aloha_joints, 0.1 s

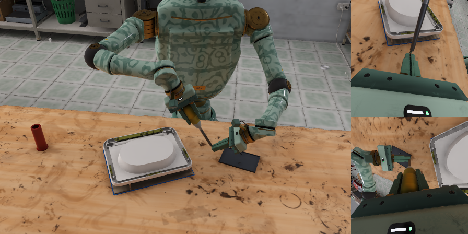R joints 95 38 -86 103 116 -74 78, 509 -63 210, 8 49 -87, 11 -87 -48, 33. L joints 51 19 -43 72 119 -90 133, 524 25 76, -14 -81 -57, -99 17 0, 2. Torso joints 285. Base. Camera 1461 -178 937, -80 4 -60, 5 100 0
[0.893, 0.337, -0.754, 1.258, 2.073, -1.572, 2.319, 0.02, 1.652, 0.671, -1.498, 1.800, 2.029, -1.300, 1.364, 0.30, 0.285, 0.000, 0.000, 0.000]

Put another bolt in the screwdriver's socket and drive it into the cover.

[0.893, 0.338, -0.754, 1.259, 2.073, -1.571, 2.319, 0.00, 1.653, 0.671, -1.496, 1.797, 2.033, -1.301, 1.363, 0.00, 0.285, 0.000, 0.000, 0.000]
